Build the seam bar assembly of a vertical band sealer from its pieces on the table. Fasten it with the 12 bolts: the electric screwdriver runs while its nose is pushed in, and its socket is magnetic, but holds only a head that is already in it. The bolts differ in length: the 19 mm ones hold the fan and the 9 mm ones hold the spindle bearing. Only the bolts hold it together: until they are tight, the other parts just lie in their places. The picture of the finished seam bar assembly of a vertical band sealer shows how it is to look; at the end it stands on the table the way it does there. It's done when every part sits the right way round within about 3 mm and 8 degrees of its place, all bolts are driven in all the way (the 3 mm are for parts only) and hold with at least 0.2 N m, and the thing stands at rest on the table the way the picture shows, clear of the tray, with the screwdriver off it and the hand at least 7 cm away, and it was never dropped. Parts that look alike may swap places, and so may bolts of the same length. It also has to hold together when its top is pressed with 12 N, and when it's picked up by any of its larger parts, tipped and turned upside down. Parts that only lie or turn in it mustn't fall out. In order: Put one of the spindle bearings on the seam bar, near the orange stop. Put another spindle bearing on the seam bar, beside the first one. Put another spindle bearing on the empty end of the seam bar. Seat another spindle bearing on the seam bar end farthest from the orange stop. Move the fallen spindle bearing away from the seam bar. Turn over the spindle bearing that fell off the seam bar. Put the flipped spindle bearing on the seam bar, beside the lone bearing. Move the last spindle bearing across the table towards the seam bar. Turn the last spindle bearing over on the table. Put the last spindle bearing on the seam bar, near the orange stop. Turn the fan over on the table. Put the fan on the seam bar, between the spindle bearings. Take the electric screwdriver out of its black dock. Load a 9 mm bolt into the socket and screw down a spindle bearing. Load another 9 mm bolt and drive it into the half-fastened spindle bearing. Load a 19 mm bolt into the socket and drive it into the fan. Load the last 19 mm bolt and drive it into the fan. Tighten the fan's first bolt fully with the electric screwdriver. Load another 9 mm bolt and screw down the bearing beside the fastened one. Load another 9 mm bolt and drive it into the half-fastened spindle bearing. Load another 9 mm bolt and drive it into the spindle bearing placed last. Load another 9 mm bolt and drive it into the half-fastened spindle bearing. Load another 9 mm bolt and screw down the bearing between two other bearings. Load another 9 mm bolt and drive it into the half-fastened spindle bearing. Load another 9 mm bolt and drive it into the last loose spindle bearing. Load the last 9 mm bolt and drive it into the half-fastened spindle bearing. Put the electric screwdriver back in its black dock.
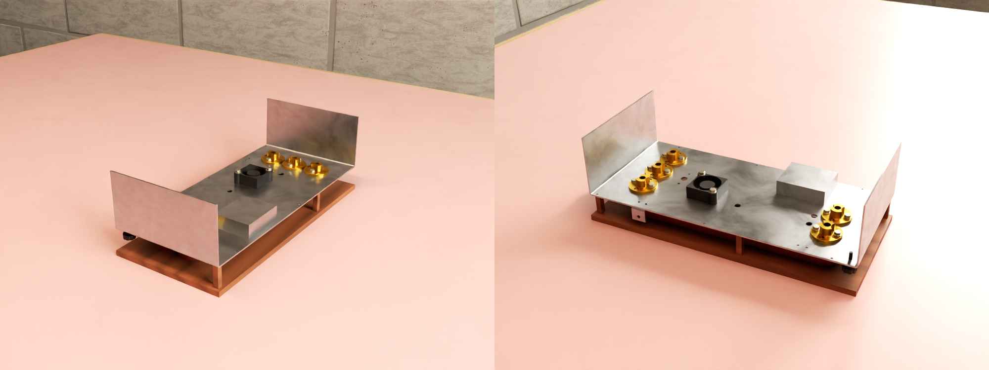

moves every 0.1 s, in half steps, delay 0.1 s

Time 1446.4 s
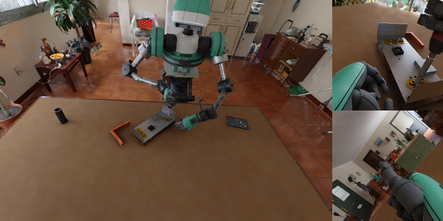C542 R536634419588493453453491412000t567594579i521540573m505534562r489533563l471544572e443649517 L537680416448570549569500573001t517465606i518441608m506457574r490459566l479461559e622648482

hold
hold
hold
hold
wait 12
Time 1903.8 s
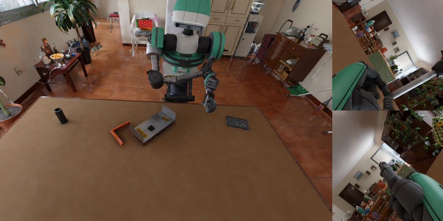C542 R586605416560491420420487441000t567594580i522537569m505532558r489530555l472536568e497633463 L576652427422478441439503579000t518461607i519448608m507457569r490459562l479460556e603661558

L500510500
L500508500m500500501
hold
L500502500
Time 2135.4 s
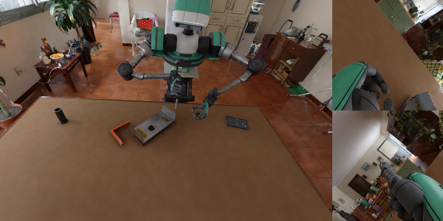C542 R541616416571491430430488430000t566594580i522536569m505532558r489529554l473536568e446632482 L556663419404511475473469591002t518465606i519441608m506456574r490459566l479461560e659607483

R418542501500496500500 L467516481527530489500
R435538500500498500500 L468518479524530489500
R460538500e475480527 L467520481524528489500
R481538499 L466522482525528488500
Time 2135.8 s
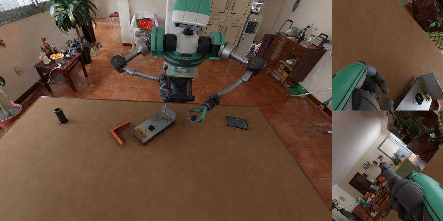C542 R526625416573491432431487428000t566594580i522536569m505532558r489529554l473536568e432625495 L549668416402520498489455588002t518465606i519441608m506456574r490459566l479461560e654604477

R496532499 L467522481527530489500
R502528501 L467524481525530491500
R504518501 L466524482524530489500
R503512499 L465522484524528489500
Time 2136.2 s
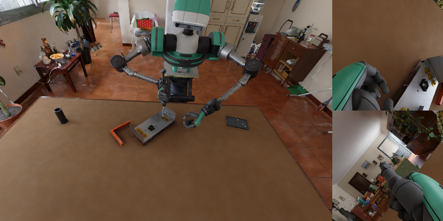C542 R525631416573491432431487428000t566594580i522536569m505532558r489529554l473536568e431625496 L542672413406525522503440580002t518465606i519441608m506456574r490459566l479461560e647606471

R500506500 L463520483524528489500
R499504502 L465522484524528489500
R500502500 L478514490516520494500
R500502500 L491506496507508497500
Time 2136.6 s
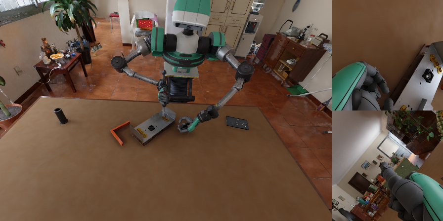C542 R525633416573491432431487429000t566594580i522536569m505532558r489529554l473536568e432626496 L536676411413525542512428569002t518465606i519441608m506456574r490459566l479461560e634610463

hold
hold
hold
hold
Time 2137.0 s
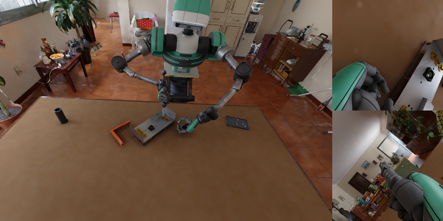C542 R525633416573491432431487429000t566594580i522536569m505532558r489529554l473536568e432627496 L535677410415525546514426566002t518465606i519441608m506456574r490459566l479461560e631611462

hold
hold
hold
hold
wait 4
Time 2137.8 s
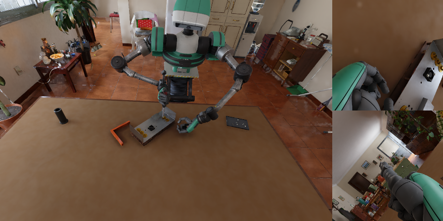C542 R525633416573491432431487429000t566594580i522536569m505532558r489529554l473536568e432627496 L535677410415525546514426566002t518465606i519441608m506456574r490459566l479461560e631611462

hold
hold
hold
hold
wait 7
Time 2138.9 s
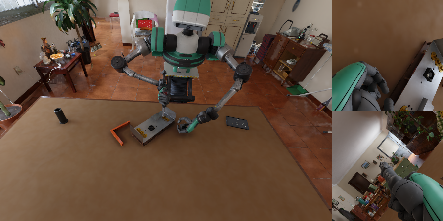C542 R525633416573491432431487429000t566594580i522536569m505532558r489529554l473536568e432627496 L535677410415525546514426566002t518465606i519441608m506456574r490459566l479461560e631611462

hold
hold
hold
hold
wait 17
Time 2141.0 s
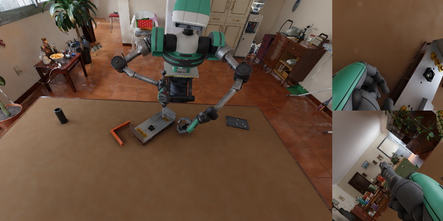C542 R525633416573491432431487429000t566594580i522536569m505532558r489529554l473536568e432627496 L535677410415525546514426566002t518465606i519441608m506456574r490459566l479461560e631611462

hold
hold
hold
hold
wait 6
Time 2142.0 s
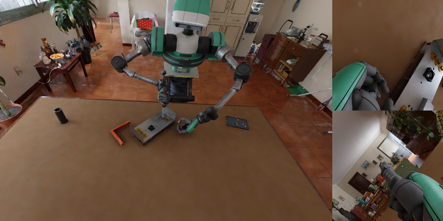C542 R525633416573491432431487429000t566594580i522536569m505532558r489529554l473536568e432627496 L535677410415525546514426566002t518465606i519441608m506456574r490459566l479461560e631611462

hold
hold
hold
hold
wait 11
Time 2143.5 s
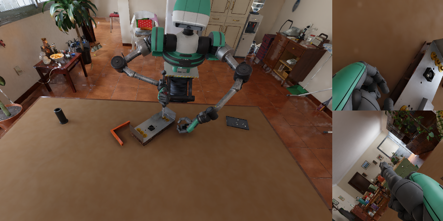C542 R525633416573491432431487429000t566594580i522536569m505532558r489529554l473536568e432627496 L535677410415525546514426566002t518465606i519441608m506456574r490459566l479461560e631611462

hold
hold
hold
hold
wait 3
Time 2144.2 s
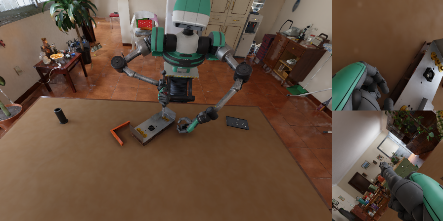C542 R525633416573491432431487429000t566594580i522536569m505532558r489529554l473536568e432627496 L535677410415525546514426566002t518465606i519441608m506456574r490459566l479461560e631611462

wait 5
R500500500
R500504500
R501506503
R501506503
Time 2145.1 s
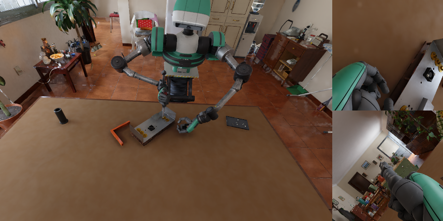C542 R525634416573491432431487429000t566594580i522536569m505532558r489529554l473536568e432627496 L535677410415525546514426566002t518465606i519441608m506456574r490459566l479461560e631611462

R501506503
R500504500
R500504500
R502502501
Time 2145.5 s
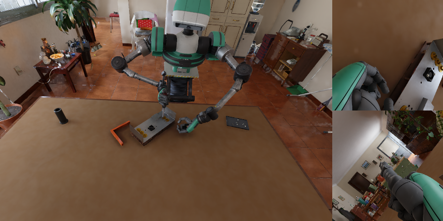C542 R525635416573491432431487429000t566594580i522536569m505532558r489529554l473536568e432627496 L535677410415525546514426566002t518465606i519441608m506456574r490459566l479461560e631611462

R501504503
hold
R499502502
hold
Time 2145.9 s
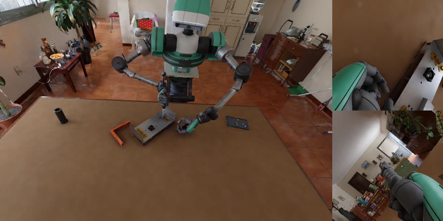C542 R525636416573491432431487429000t566594580i522536569m505532558r489529554l473536568e432628496 L535677410415525546514426566002t518465606i519441608m506456574r490459566l479461560e631611462

hold
hold
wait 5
R502500501
R502502501
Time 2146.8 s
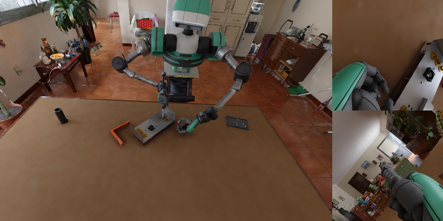C542 R525636417573491432431487429000t566594580i522536569m505532558r489529554l473536568e432628496 L535677410415525546514426566002t518465606i519441608m506456574r490459566l479461560e631611462

R502504501
R503506499
R504508498
R502512497
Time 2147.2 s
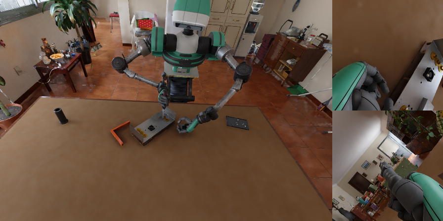C542 R525637416573491432431487429000t566594580i522536569m505532558r489529554l473536568e433628496 L535677410415525546514426566002t518465606i519441608m506456574r490459566l479461560e631611462

R501512498
R501512498
R501512498
hold
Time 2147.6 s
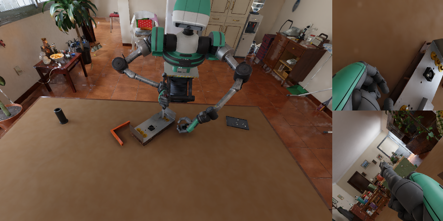C542 R526638416573493432431486428000t566594580i522536569m505532558r489529554l473536568e433629496 L535677410415525546514426566002t518465606i519441608m506456574r490459566l479461560e631611462

hold
R498510499
hold
hold
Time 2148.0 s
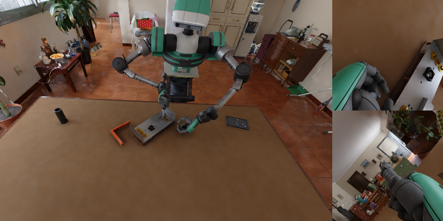C542 R526638416573493432432486428000t566594580i522536569m505532558r489529554l473536568e433629496 L535677410415525546514426566002t518465606i519441608m506456574r490459566l479461560e631611462

hold
R499510502
hold
hold
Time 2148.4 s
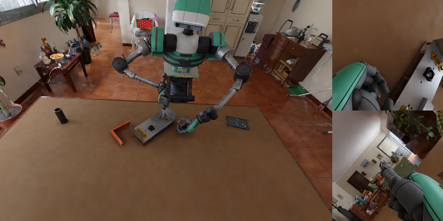C542 R526638416573493432432486428000t566594580i522536569m505532558r489529554l473536568e433629496 L535677410415525546514426566002t518465606i519441608m506456574r490459566l479461560e631611462

R498510499
hold
hold
R499510502 L500500500
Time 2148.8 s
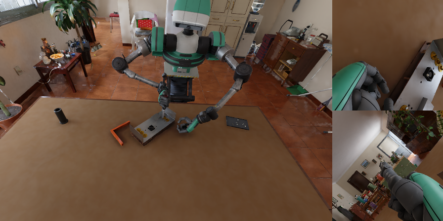C542 R526639416573493432432486428000t566594580i522536569m505532558r489529554l473536568e433629496 L535677410415525546514426566002t518465606i519441608m506456574r490459566l479461560e631611462

hold
R500510500
hold
R500512500
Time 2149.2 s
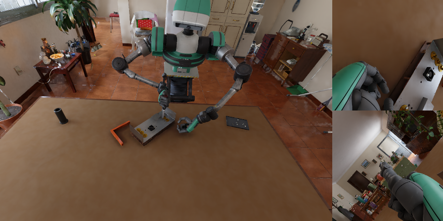C542 R526639416573493432432486428000t566594580i522536569m505532558r489529554l473536568e433629496 L535677411415525546514426566002t518465606i519441608m506456574r490459566l479461560e631611462

hold
hold
hold
hold
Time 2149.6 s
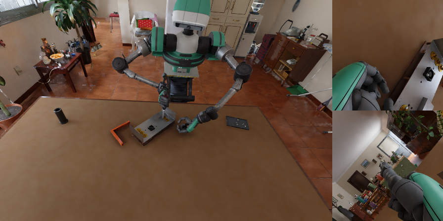C542 R526639416573493432432486428000t566594580i522536569m505532558r489529554l473536567e433629496 L535677411415525546514426566002t518465606i519441608m506456574r490459566l479461560e631611462

hold
hold
hold
hold
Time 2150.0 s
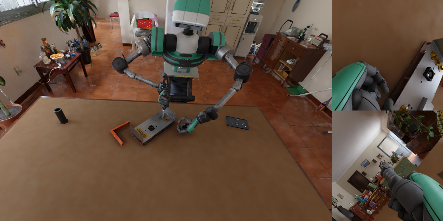C542 R526639416573493432432486428000t566594580i522536569m505532558r489529554l473536568e433629496 L535677411415525546514426566002t518465606i519441608m506456574r490459566l479461560e631611462

hold
hold
hold
hold
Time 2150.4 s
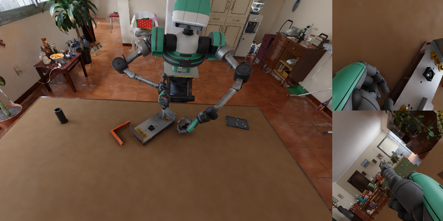C542 R526639416573493432432486428000t566594580i522536569m505532558r489529554l473536567e433629496 L535677411415525546514426566002t518465606i519441608m506456574r490459566l479461560e631611462

hold
hold
hold
hold
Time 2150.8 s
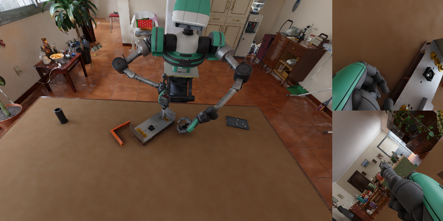C542 R526639416573493432432486428000t566594580i522536569m505532558r489529554l473536567e433629496 L535677411415525546514426566002t518465606i519441608m506456574r490459566l479461560e631611462

hold
hold
hold
hold
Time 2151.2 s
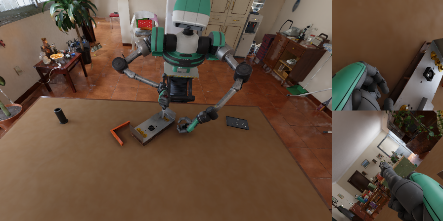C542 R526639416573493432432486428000t566594580i522536569m505532558r489529554l473536567e433629496 L535677411415525546514426566002t518465606i519441608m506456574r490459566l479461560e631611462

hold
hold
hold
hold
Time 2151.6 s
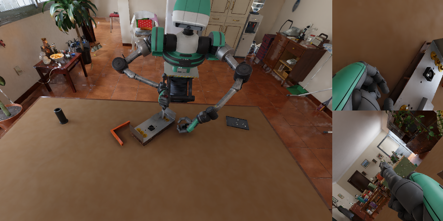C542 R526639416573493432432486428000t566594580i522536569m505532558r489529554l473536567e433629496 L535677411415525546514426566002t518465606i519441608m506456574r490459566l479461560e631611462

Rr499502497
R498510499
hold
hold
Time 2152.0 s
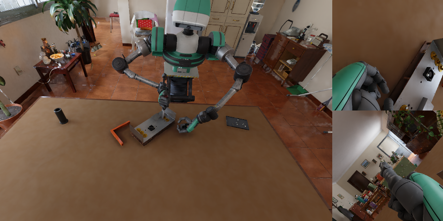C542 R526639416573493432432486428000t566594580i522536569m505532558r489529554l473536567e433629496 L535677411415525546514426566002t518465606i519441608m506456574r490459566l479461560e631611462

hold
hold
hold
hold
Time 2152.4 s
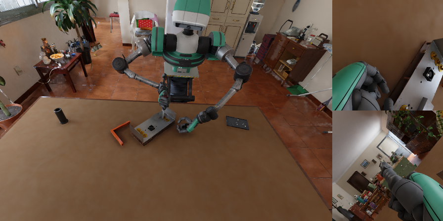C542 R526639416573493432432486428000t566594580i522536569m505532558r489529554l473536567e433629496 L535677411415525546514426566002t518465606i519441608m506456574r490459566l479461560e631611462

hold
hold
hold
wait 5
R499504502
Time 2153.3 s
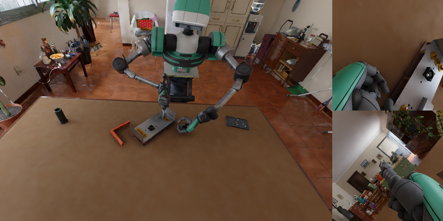C542 R526639416573493432432486428000t566594580i522536569m505532558r489529554l473536567e433629496 L535677411415525546514426566002t518465606i519441608m506456574r490459566l479461560e631611462

R497498501
R496492502
R495488504
R495484504
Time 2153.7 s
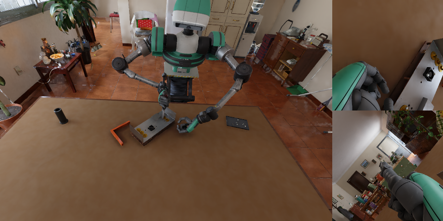C542 R525638416573493432432487428000t566594580i522536569m505532558r489529554l473536568e433629496 L535677410415525546514426566002t518465606i519441608m506456574r490459566l479461560e631611462

R496474502
R499472502
hold
hold
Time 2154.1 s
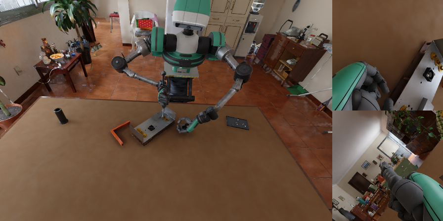C542 R525634417573491432431487428000t566594580i521536569m505532558r489529554l473536568e432627497 L535677410415525546514426566002t518465606i519441608m506456574r490459566l479461560e631611462

hold
hold
hold
hold
hold
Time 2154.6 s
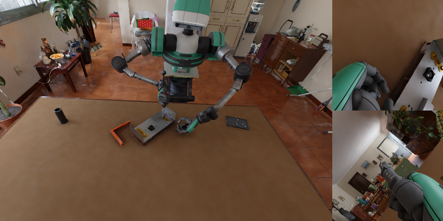C542 R525634417573491432431487429000t566594580i521536569m505532558r489529554l473536568e432627497 L535677410415525546514426566002t518465606i519441608m506456574r490459566l479461560e631611462

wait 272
Le502508504
Le506526509
Le509542516
Le508550520
